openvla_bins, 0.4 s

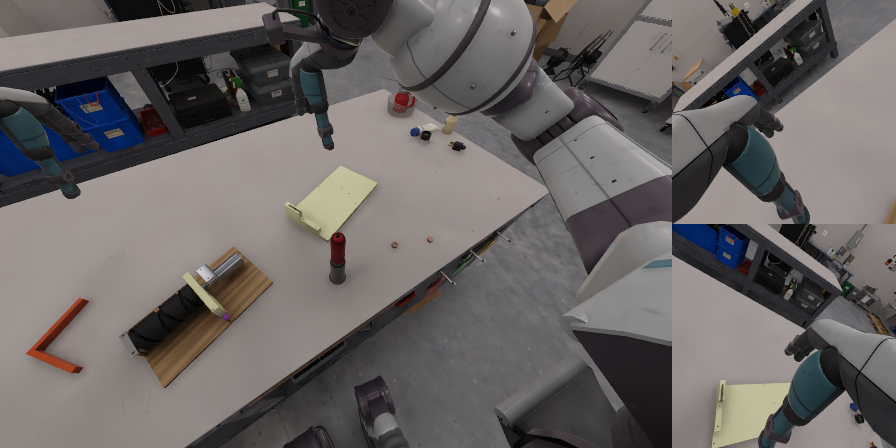R -44 -214 473, 0 59 81, -41 -74 54, 119, tips 21 -13 152, 30 130 154, 6 130 155. L -488 -114 422, 0 59 81, 41 74 -54, 119, tips 21 14 152, 30 -130 154, 6 -130 154. Base. Head -24 54. Camera 601, 0 -59 -81

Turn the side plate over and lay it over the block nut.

128 128 128 128 128 128 255 128 128 128 128 128 128 128 128 128 128 128 128 128 128 128 255 128 128 128 128 128 128 128 128 128 132 74 113 128 128
